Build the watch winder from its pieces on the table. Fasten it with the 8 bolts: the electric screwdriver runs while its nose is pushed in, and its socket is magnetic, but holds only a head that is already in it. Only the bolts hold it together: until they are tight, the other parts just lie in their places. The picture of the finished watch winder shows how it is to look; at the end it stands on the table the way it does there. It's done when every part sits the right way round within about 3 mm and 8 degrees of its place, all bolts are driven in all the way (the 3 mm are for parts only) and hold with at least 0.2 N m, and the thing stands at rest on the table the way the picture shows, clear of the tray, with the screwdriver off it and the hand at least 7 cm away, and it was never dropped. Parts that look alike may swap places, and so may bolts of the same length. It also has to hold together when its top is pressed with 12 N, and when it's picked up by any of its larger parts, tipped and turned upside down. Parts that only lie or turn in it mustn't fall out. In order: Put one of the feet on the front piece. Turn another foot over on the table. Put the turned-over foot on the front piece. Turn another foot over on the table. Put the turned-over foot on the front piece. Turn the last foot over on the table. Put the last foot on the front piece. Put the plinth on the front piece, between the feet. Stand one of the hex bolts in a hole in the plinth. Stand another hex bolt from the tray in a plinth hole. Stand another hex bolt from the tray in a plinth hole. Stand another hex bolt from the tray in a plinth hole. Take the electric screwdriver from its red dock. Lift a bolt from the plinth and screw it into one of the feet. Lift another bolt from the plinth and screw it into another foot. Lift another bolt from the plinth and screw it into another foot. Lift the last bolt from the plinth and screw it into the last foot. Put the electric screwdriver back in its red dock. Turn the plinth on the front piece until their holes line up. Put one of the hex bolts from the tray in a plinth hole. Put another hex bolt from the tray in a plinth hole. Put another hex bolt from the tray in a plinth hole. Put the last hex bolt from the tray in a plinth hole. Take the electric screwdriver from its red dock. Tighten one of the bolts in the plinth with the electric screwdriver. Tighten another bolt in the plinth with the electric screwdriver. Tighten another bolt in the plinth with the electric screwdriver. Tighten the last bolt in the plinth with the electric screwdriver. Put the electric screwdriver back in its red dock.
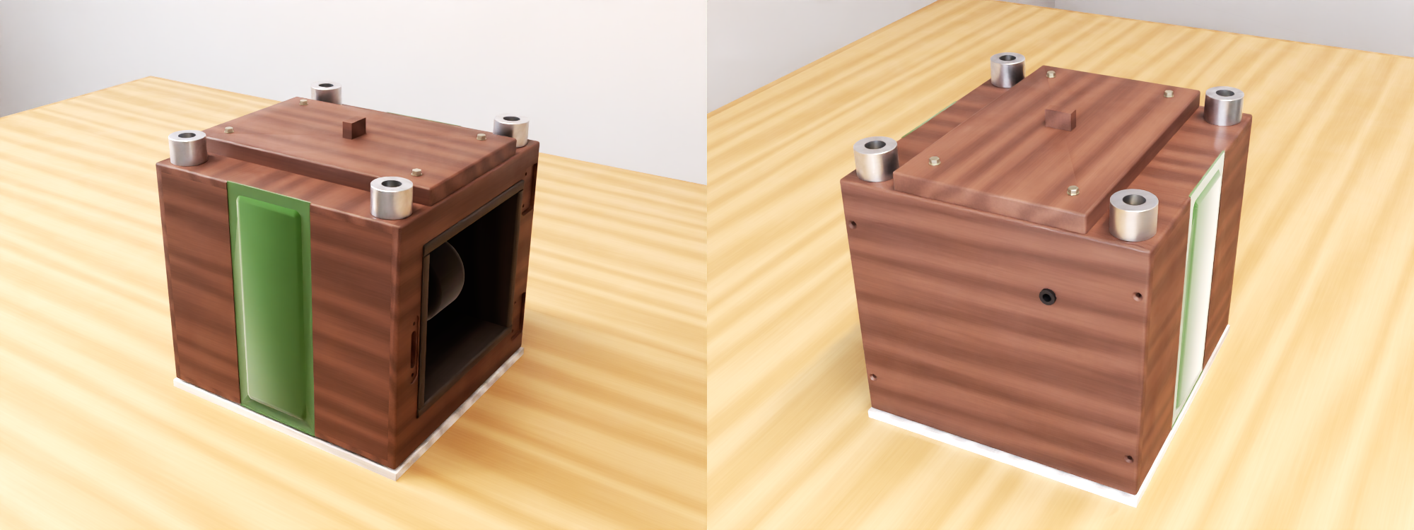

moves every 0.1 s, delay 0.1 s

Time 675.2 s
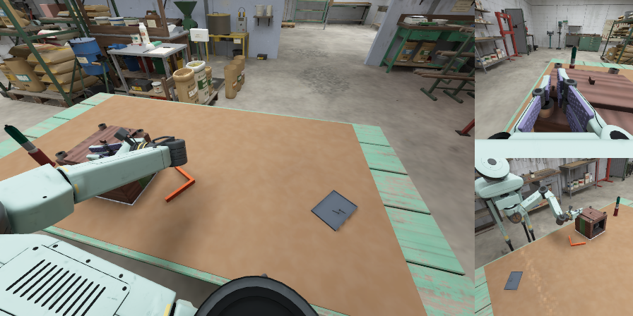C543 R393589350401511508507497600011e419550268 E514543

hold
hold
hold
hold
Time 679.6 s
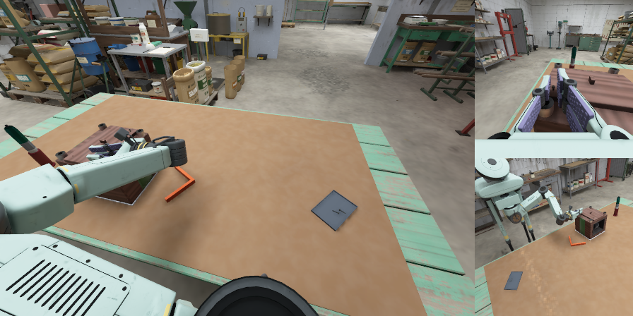C543 R393589350401511508507497600011e419550268 E514543

hold
hold
hold
hold
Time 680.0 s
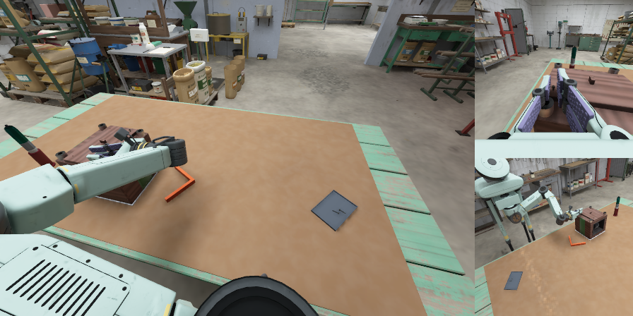C543 R393589350401511508507497600011e419550268 E514543

hold
hold
hold
hold
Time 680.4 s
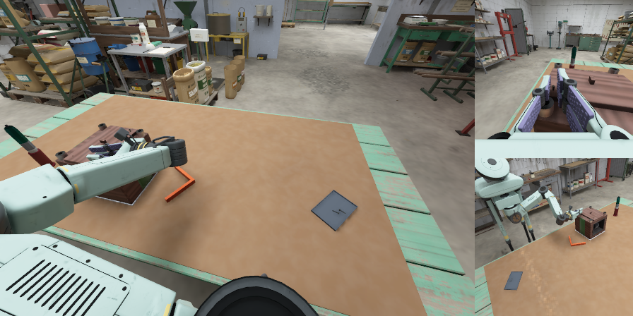C543 R393589350401511508507497600011e419550268 E514543

hold
hold
hold
hold
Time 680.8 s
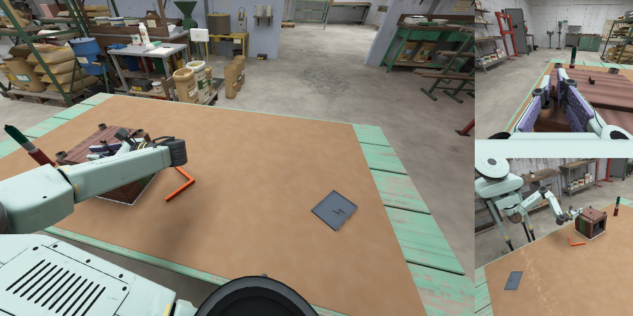C543 R393589350401511508507497600011e419550268 E514543

hold
hold
hold
hold
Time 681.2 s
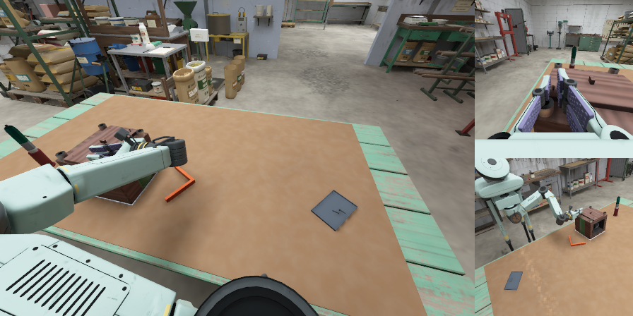C543 R393589350401511508507497600011e419550268 E514543

hold
hold
hold
hold
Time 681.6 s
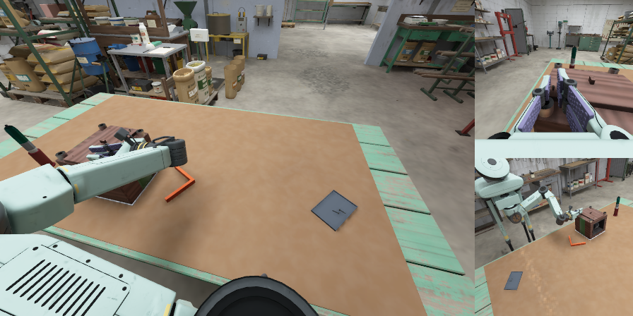C543 R393589350401511508507497600011e419550268 E514543

hold
hold
hold
hold
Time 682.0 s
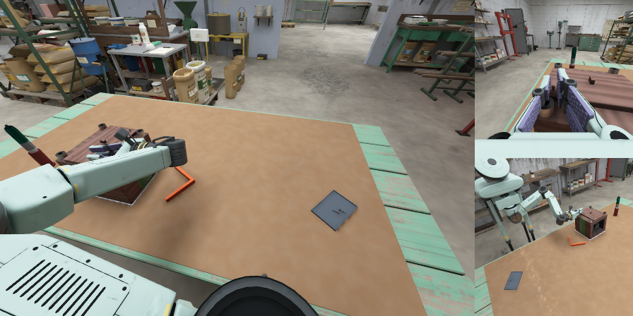C543 R393589350401511508507497600011e419550268 E514543

hold
hold
hold
R499500500499500499509
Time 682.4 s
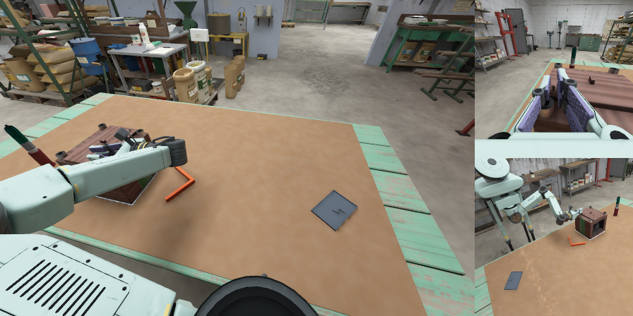C543 R393589350401511508507497600011e419550268 E514543

R499498500
R499494500500500500500
R501488500500501500500
R504483500500502499500
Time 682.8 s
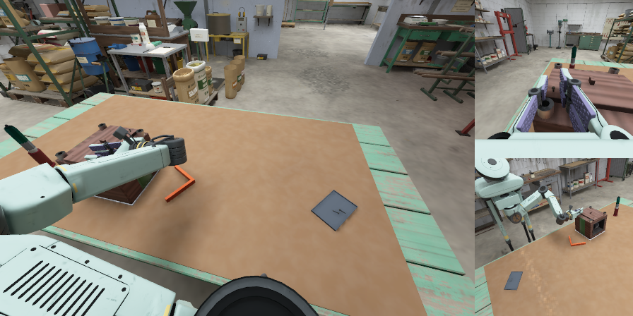C543 R393588350401511508508498600020e420548267 E514543

R517482502500506496500e500492489
R534485506499513492500
R548491507497518488500
R555495507496521487500e497500482
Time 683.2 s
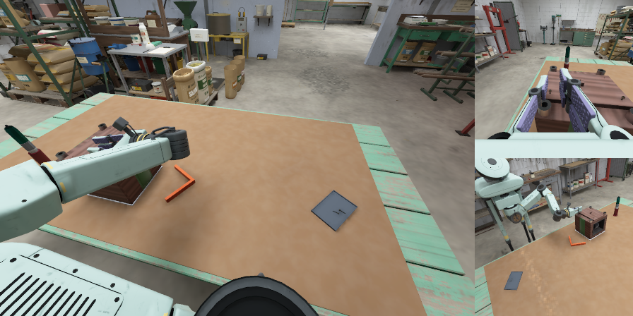C543 R400582351403518518517498598020e420545263 E514543

R557498508495522486500e495509485
R557500509494522487500
R557504509493522488500
R560506508492522488500
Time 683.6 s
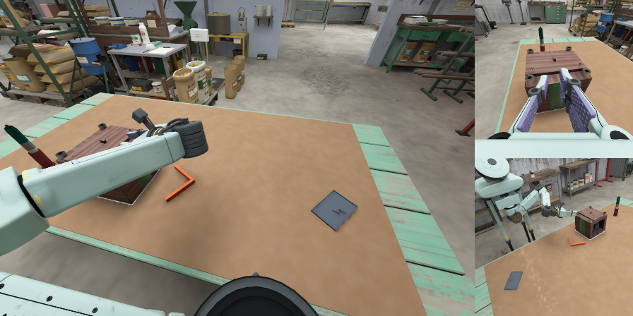C543 R424580354418537543546498589020e418547257 E514543

R557509506491521488500
R557511505490522489500
R555513503489522490500
R555515502489521491500
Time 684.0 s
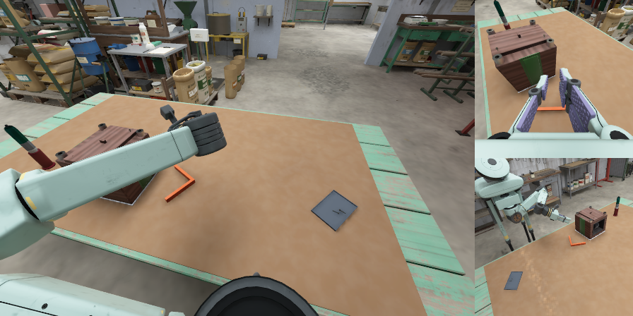C543 R451584356446558561574499567020e417551259 E514543

R555518500489521492500e501507517
R555521498488521493500
R553521497488520494500
R553522496487520495500
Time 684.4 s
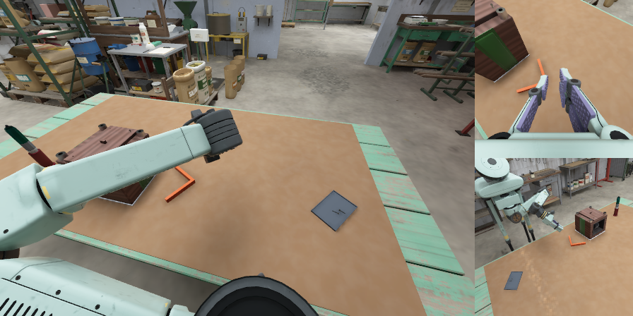C543 R472591356469571563589500545020e418553265 E514543

R553523496487520496500
R553524495487520496500
R551523494487519497500
R552522493488519498500
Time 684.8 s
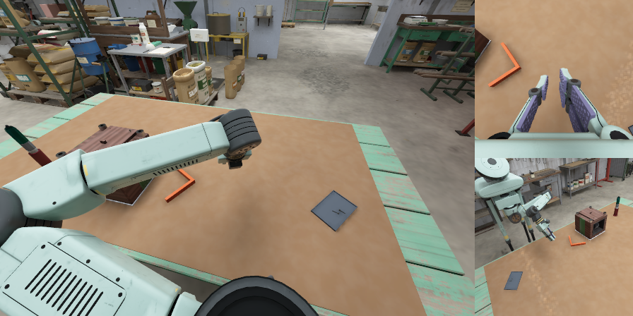C543 R494601354490584554598500518020e421557278 E514543

R553522491488518499500
R553521490488518500500
R552520490489517501500
R550519489490516502500
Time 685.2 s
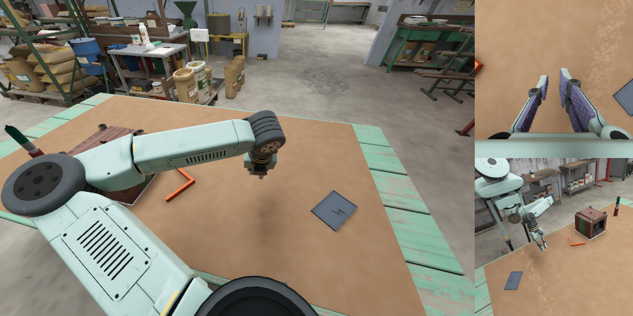C543 R517610351504592539600500490020e430558296 E514543

R551519487490516502500
R550517486491515502500
R550515485492514502500
R552514483492513503500
